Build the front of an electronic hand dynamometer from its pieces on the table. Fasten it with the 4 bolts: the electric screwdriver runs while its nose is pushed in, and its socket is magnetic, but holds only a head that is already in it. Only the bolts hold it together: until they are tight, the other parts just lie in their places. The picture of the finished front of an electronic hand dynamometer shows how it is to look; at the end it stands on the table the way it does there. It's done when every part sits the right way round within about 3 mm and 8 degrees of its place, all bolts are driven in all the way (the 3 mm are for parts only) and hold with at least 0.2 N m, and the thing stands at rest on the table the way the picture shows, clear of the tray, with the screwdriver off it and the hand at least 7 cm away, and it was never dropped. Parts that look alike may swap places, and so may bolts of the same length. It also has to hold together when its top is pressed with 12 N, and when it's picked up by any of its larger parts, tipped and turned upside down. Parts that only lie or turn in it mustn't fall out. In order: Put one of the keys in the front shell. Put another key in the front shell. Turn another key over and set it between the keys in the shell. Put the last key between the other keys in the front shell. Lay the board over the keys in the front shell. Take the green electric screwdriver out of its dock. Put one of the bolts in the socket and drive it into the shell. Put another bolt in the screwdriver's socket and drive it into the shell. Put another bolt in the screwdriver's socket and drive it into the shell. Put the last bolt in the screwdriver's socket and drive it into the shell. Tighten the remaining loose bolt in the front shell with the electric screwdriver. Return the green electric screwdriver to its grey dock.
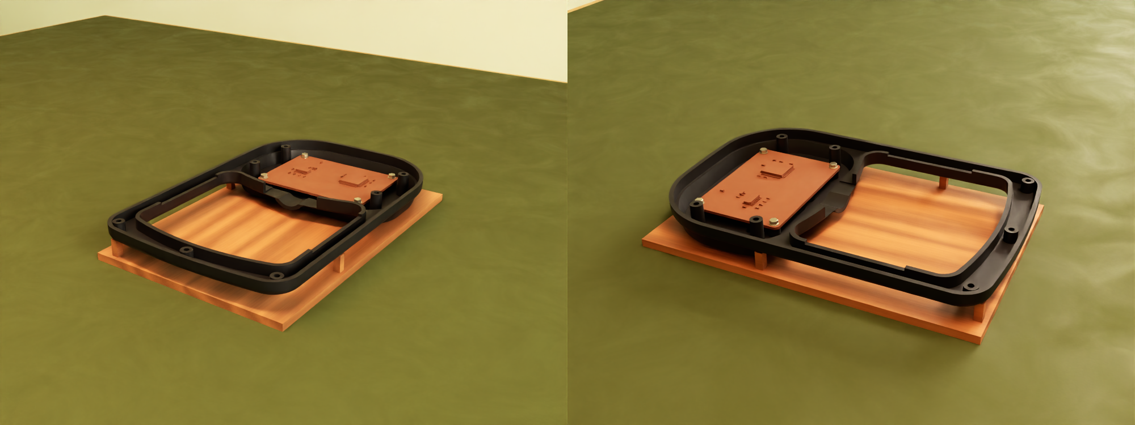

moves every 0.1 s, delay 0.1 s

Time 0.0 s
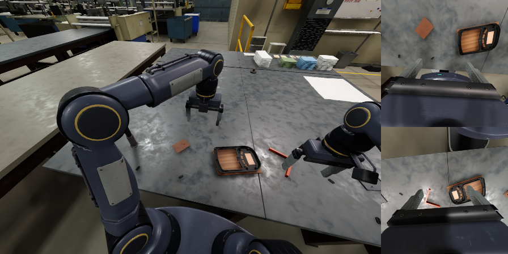C546 R595601300499600500402499520110e582537223 L513592350500600500598500480110e457536295 E512546

R499499499 L499499499
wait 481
E499500
E484500
E457500
E432500
E423500
E436500
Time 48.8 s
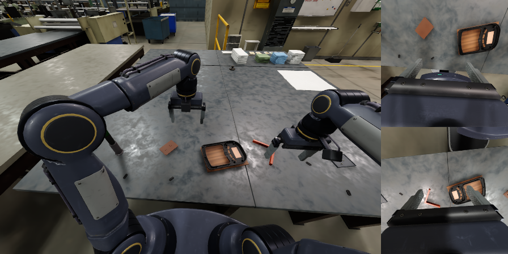C546 R581601316499600500400499502110e582537238 L491592350500600500600500498110e447536286 E501546

hold
hold
hold
hold
hold
hold
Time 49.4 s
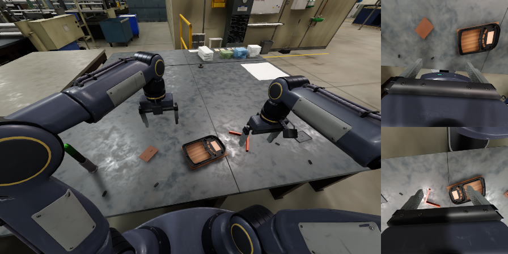C546 R565601329499600500401499484110e580537252 L471592346500600500599500516110e438536275 E491546

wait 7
R503501501500501500500 L499502497500501500500
R512506507500504500500 L497511492500504500500
R522512513500507500493 L495520487500508500484
R531517517500509500500 L493528483500512500500
R538520520501511500481 L491534480500515500463
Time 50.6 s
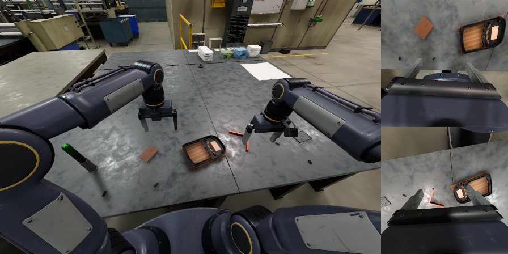C546 R571605333499600500400499491110e578536255 L469599343500600499600500508110e436535273 E491546

R541521523501512499500 L489539478500516500500
R541521524500512499482 L489539477500516500460
R540522525500512500500 L489540477500516500469
R540523524501512500488 L490540477500516499463
R541524525501512499500 L490541476500517499500
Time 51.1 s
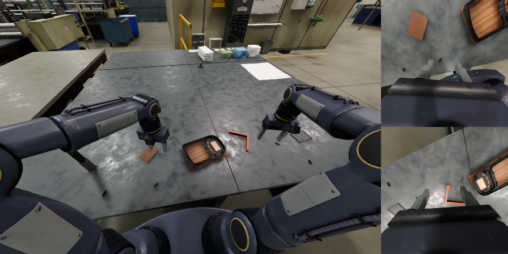C546 R593617347499600500401499513072e574535272 L464620331500600500597500478047e430535267 E491546

R541525525501512499488 L490540476500517500484
R539526523501512499500 L490540476500516500500
R539527522501513499484 L490540475500516500500
R538527522501513500500 L490538476501516500500
R539528524501512500500 L491535478501514500500
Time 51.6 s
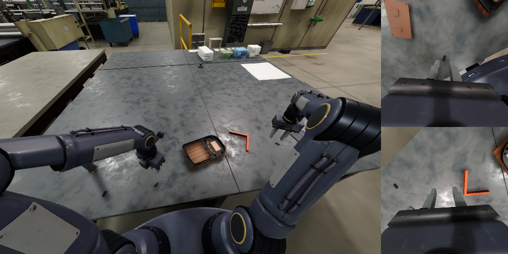C546 R615631360500600500407500536038e576543296 L459643319500600500586500449024e427535266 E491546

R537529524501512499500 L493527483500509500500
R537531523500512499500 L494520487
R534532521501512500500 L497509493500501500500
R530535518501512500500 L499502497
R524537515501510499500
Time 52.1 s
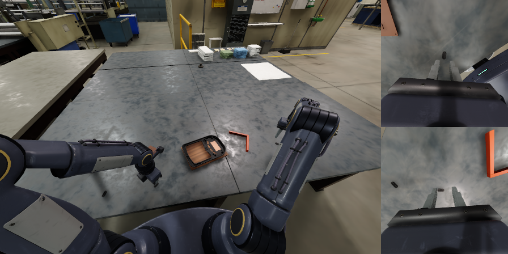C546 R635649372500600500417500556038e585562315 L456654312500600500579500439024e427536269 E491546

R518538512501508499500
R511533506
R504524501
R500512500
hold
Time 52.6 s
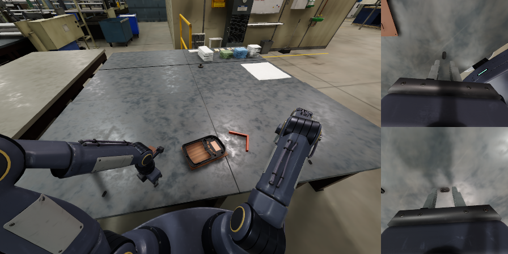C546 R642666376500600501422500563038e591578323 L456654312500600500579500439024e427536269 E491546

R499499499
hold
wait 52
R499500500500501500500
R499502500
R500503500
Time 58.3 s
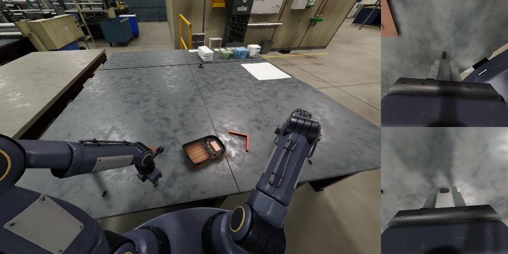C546 R642667377501600501423500563038e591579324 L456654312500600500579500439024e427536269 E491546

R500503499
R500503499
R499503499
R499502499
R499502499
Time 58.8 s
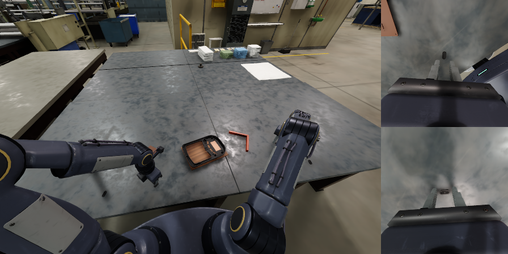C546 R643669377501600501423500564038e592580324 L456654312500600500579500439024e427536269 E491546

R500502499
R500502499
R499499499
hold
hold
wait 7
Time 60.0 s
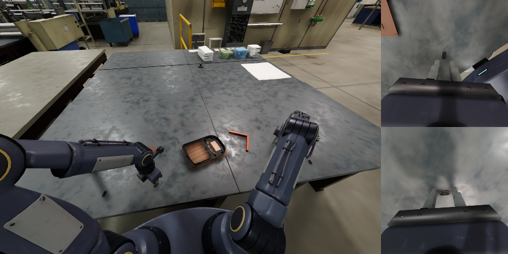C546 R643670377501600501423500564038e592580324 L456654312500600500579500439024e427536269 E491546

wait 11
R500498499
R500497500
R500496500
hold
hold
R499499499500500500486
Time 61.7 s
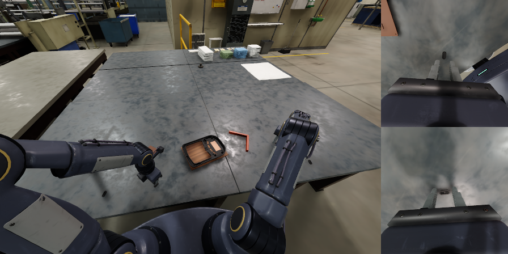C546 R643669377501600501423500564038e592580324 L456654312500600500579500439024e427536269 E491546

hold
hold
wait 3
R500498499500500500495
hold
hold
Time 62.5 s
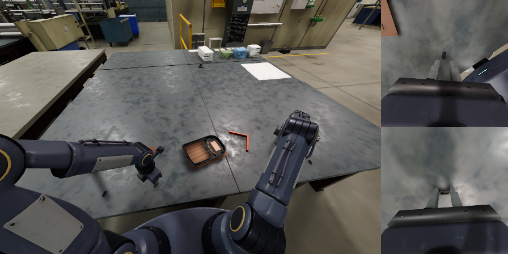C546 R643669377500600501423500564028e592581324 L456654312500600500579500439024e427536269 E491546

R499499499
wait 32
R499495499
R498485499500498500500
R494474500500493500500
R482468501500484500500
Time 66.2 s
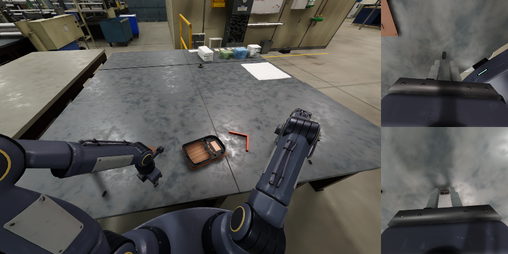C546 R642665377500600501421500562028e591579324 L456654312500600500579500439024e427536269 E491546

R470467501500477500500
R460472500500474500500
R455477500500472500500
R454482500500473500500
R453485500500473501500
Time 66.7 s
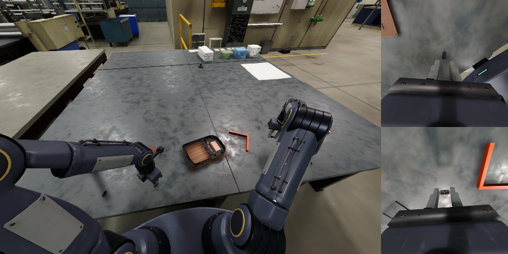C546 R623651378500600501402500521028e583563318 L456654312500600500579500439024e427536269 E491546

R452488499499473501500
R450490499499472500500
R450492500500473500500
R448492500500473500500
R449493500500473500500
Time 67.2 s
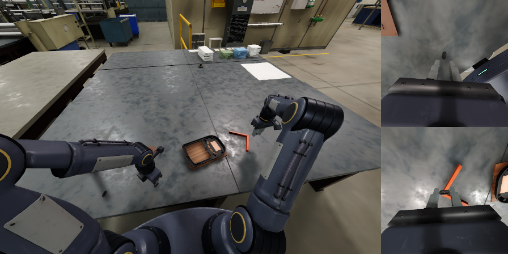C546 R597646378500600501405500470028e575552311 L456654312500600500579500439024e427536269 E491546

R449494500500473500500
R451496500500473500500
R450497501500473501500
R450498501500473501500
R450500501500473500500
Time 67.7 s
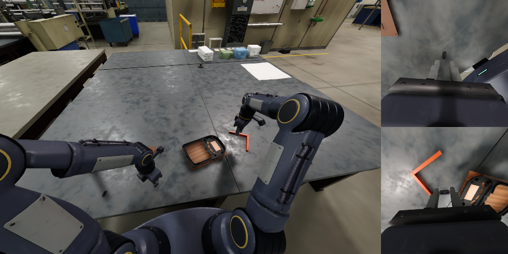C546 R569644378499600500432500427028e569548309 L456654312500600500579500439024e427536269 E491546

R449502501500473500500
R449504500500473500500
R452508499500473500500
R454513498500474501500
R457520499500478501500
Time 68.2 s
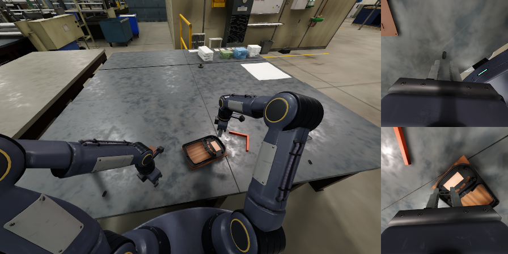C546 R542647379500600500477500403028e562549312 L456654312500600500579500439024e427536269 E491546

R464525500501484500500
R479526500501492500500
R492521499
R498512499
R500502499500500500500
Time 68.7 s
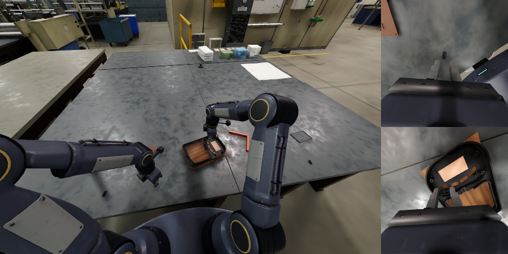C546 R530659379499600500497500400028e556554320 L456654312500600500579500439024e427536269 E491546

hold
hold
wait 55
R501504499
R502511499
R502514499
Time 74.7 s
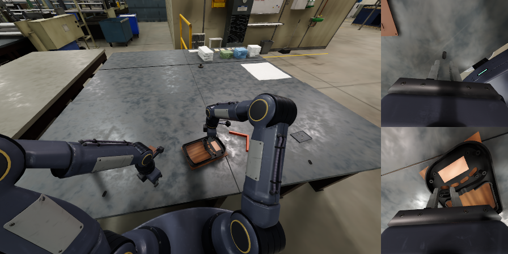C546 R530661379500600500497500400028e556555321 L456654312500600500579500439024e427536269 E491546

R500512499
R499508499
R499505498
R499502499
R500501499
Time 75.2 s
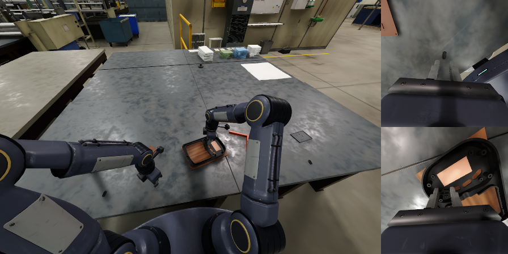C546 R530666378500600500497500400028e555557323 L456654312500600500579500439024e427536269 E491546

R500501499
R500501499
hold
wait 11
R500499500500500500515
R500499500500500500504
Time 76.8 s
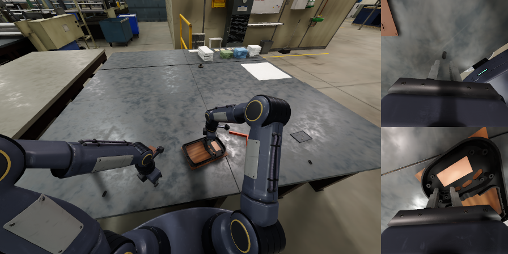C546 R530667378500600500497500400028e555558323 L456654312500600500579500439024e427536269 E491546

hold
hold
hold
R500500499
hold
